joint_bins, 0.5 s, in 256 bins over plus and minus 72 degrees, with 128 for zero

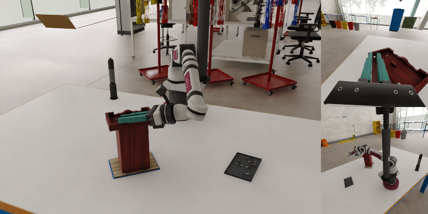R joints -26 67 52 -113 120 -97, 536 3 222, 17 -96 -21, -98 -17 -4, 12. Camera 1274 463 649, -83 -37 -41, -40 92 -2

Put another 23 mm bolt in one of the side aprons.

127 128 126 127 131 125 38
